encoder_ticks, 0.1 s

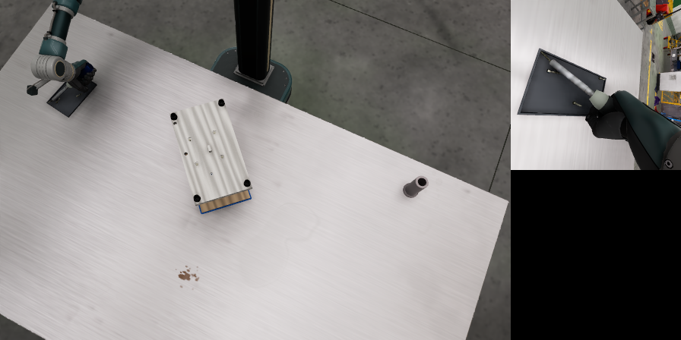R joints 48 48 -55 71 71 -106 137, 493 -313 20, -6 52 -85, -62 -69 -38, 0, tips 35 64 102, 20 38 67, 5 37 67, -10 33 62, -22 32 59. Torso joints 695. Base. Camera 885 477 1310, -28 -13 -95, -44 90 1
2594,2591,1420,2859,2857,843,3612,0,35,64,102,20,38,67,5,37,67,-10,33,62,-22,32,59,695,0,0,2048

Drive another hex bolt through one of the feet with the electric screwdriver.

2597,2588,1420,2850,2859,840,3601,0,35,65,101,21,44,57,5,45,61,-11,41,54,-23,42,48,695,0,0,2048
